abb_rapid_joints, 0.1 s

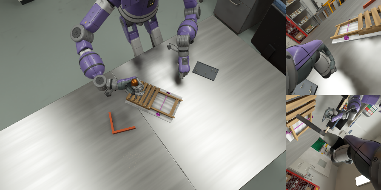R joints 17 60 -1 84 -25 57 -11, 509 -361 217, 97 25 -2, -26 97 -5, 0, tips 35 63 103, 20 36 70, 5 35 69, -9 32 63. L joints 40 13 -50 103 4 -66 31, 444 -53 28, 5 -7 -100, -90 42 -8, 0, tips 18 -41 105, 19 -54 107, 7 -45 63, -10 -43 56. Torso joints 458. Base. Camera 899 -590 1100, -39 22 -89, 55 84 -3
T_ROB_R: MoveAbsJ [16.7,60.3,-0.9,84.3,-25.4,56.6,-11.2], vmax, fine, tool0;
T_ROB_R: g_MoveTo 0.0;
T_ROB_R: Set_thumb [35.0,63.0,103.3];
T_ROB_R: Set_index [19.8,36.5,69.6];
T_ROB_R: Set_middle [5.2,35.4,69.1];
T_ROB_R: Set_ring [-9.1,31.9,63.3];
T_ROB_L: MoveAbsJ [40.2,13.1,-50.3,102.7,3.7,-65.9,31.2], vmax, fine, tool0;
T_ROB_L: g_MoveTo 0.0;
T_ROB_L: Set_thumb [17.8,-40.8,104.7];
T_ROB_L: Set_index [19.0,-53.8,106.5];
T_ROB_L: Set_middle [6.7,-45.1,63.0];
T_ROB_L: Set_ring [-10.3,-42.9,55.6];
Set_torso [457.5];
Set_base [0.0,0.0,0.0];

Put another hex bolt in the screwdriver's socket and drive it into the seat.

T_ROB_R: MoveAbsJ [16.7,60.5,-0.9,84.5,-25.4,56.4,-10.9], vmax, fine, tool0;
T_ROB_R: Set_thumb [34.0,65.5,101.9];
T_ROB_R: Set_index [21.6,45.5,55.6];
T_ROB_R: Set_middle [4.8,45.4,56.1];
T_ROB_R: Set_ring [-10.0,43.8,54.0];
T_ROB_L: MoveAbsJ [34.4,16.2,-45.6,111.0,-4.6,-73.9,40.8], vmax, fine, tool0;
T_ROB_L: Set_thumb [18.6,-44.4,103.0];
T_ROB_L: Set_index [19.8,-49.8,104.3];
T_ROB_L: Set_middle [6.7,-44.4,63.7];
T_ROB_L: Set_ring [-10.2,-42.9,55.6];
